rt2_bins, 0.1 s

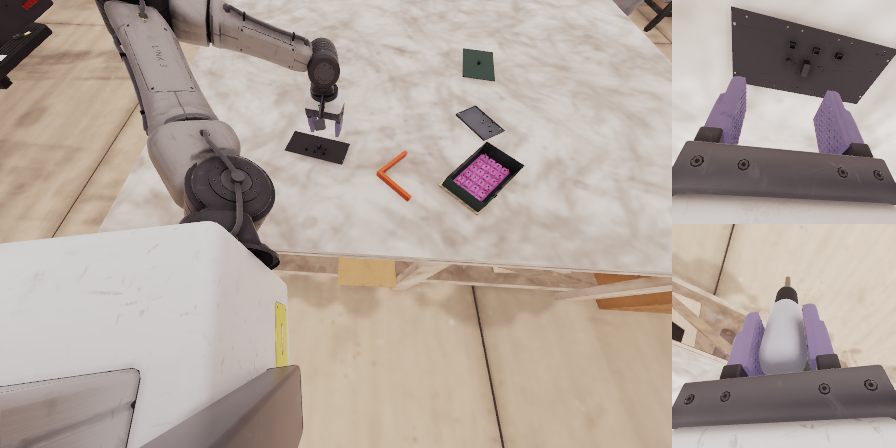R 502 -302 1105, 10 -19 -98, -88 -47 0, 34. L 204 596 867, 0 -1 -100, -92 38 0, 65. Base. Camera 167 60 1343, 5 42 -91, 99 -12 0

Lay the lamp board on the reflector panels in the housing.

0 128 128 128 128 128 128 218 123 132 128 128 127 126 93 128 128 128
